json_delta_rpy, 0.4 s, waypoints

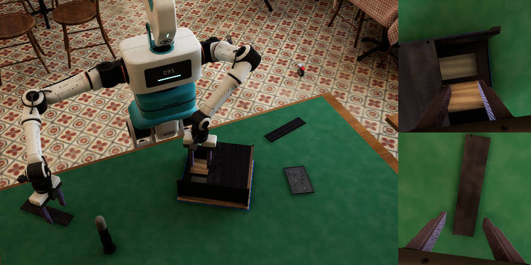R 398 -590 804, 0 0 -100, -73 68 0, 79. L 432 27 872, -1 -1 -100, -51 -86 1, 58. Base. Camera 1452 -347 2160, -66 24 -71, 36 93 -2

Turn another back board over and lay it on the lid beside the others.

{"right": {"position": {"x": 0.2, "y": 0.2, "z": 0.2}}, "left": {"position": {"x": -2.1, "y": -3.6, "z": 2.9}, "rotation": {"roll": 0.3, "pitch": -0.3, "yaw": 0.1}}, "base": {"forward": 0.0, "left": 0.1, "turn_left": 0.0}}
